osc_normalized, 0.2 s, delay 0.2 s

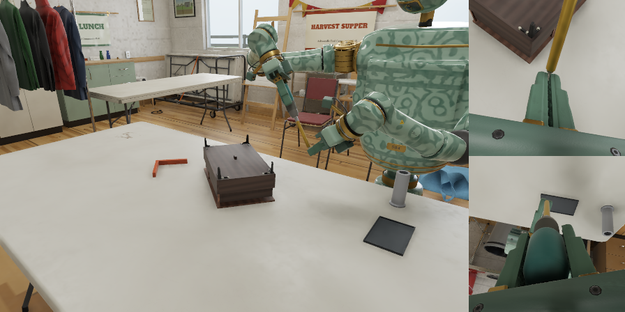R 474 -235 327, 10 56 -82, -91 -27 -30, 34. L 492 -138 202, -12 -73 -67, -99 16 0, 2. Base. Camera 1269 240 515, -70 -61 -36, -65 76 -1

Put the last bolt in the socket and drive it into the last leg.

[0.001, 0.000, -0.003, -0.035, -0.248, 0.355, 1.00, -0.003, -0.001, -0.001, 0.000, 0.000, 0.000, 1.00, 0.000, 0.000, 0.000]
